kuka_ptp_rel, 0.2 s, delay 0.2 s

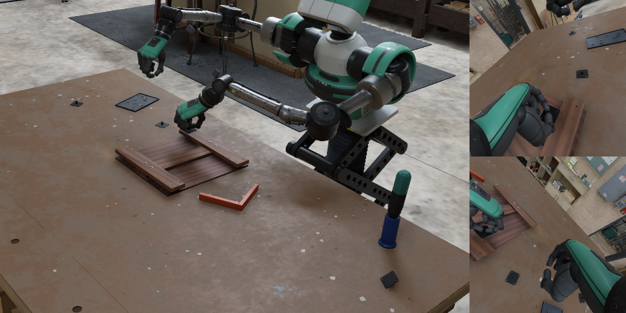R joints 113 81 -84 98 92 -66 2, 571 -400 933, 0 0 -100, 97 26 0, 0, tips 18 36 106, 19 58 108, 6 43 74, -10 40 66, -21 39 59. L joints 83 -1 -67 71 54 -65 30, 571 -201 816, -13 -17 -98, -78 63 -1, 0, tips 18 -35 106, 19 -54 108, 6 -44 66, -10 -42 59, -21 -41 54. Torso joints 138. Base. Camera 1707 1296 1714, -59 -66 -47, -76 65 5

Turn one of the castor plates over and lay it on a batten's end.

R: PTP_REL {A1 -0.12, A2 0.02, A3 -0.08, A4 -0.01, A5 0.00, A6 0.14, A7 -0.03}
L: PTP_REL {A1 -0.10, A2 -0.50, A3 -2.37, A4 1.54, A5 -1.76, A6 1.58, A7 2.63}
